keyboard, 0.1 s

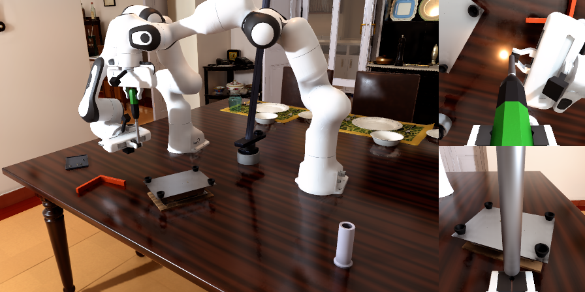R -333 478 1331, 75 10 -65, -66 0 -76, 1. L -325 282 1326, 0 100 -2, -90 0 43, 28. Camera 632, -1 35 94, 100 2 0

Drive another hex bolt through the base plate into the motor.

R> z19 L> x28
